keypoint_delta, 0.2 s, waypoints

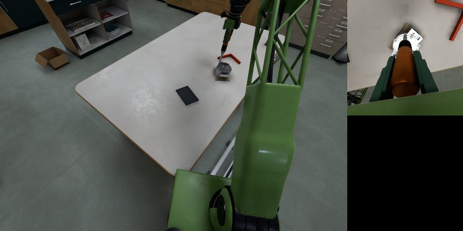R 338 494 927, -1 100 1, 68 0 74, 32. Base. Head 10 55. Camera 725, 0 82 57, 100 0 0

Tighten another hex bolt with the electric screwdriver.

R499505499523500524481499478 B501500500 E502501
